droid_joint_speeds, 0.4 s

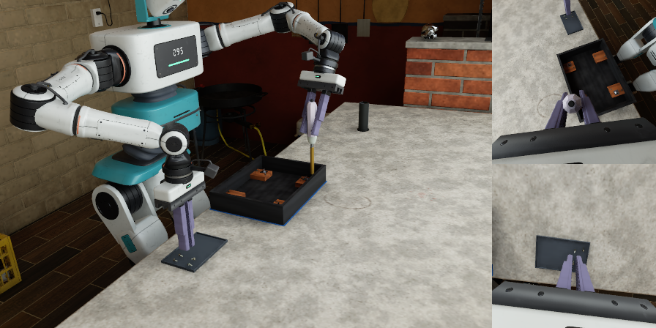R joints 86 71 -104 105 -96 74 35, 414 -383 47, 0 0 -100, -1 -100 0, 9. L joints 107 28 -114 74 -47 68 112, 534 78 196, -9 -42 -90, -98 21 0, 28. Torso joints 341. Base. Camera 1050 -1151 637, -48 80 -38, 87 49 -5

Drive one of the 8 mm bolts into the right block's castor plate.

[0.00, 0.00, 0.00, 0.00, 0.00, 0.00, 0.00, 0.92, -0.02, 0.00, -0.01, 0.00, -0.01, -0.02, 0.00, 1.00, 0.000, 0.000, 0.000, 0.000]
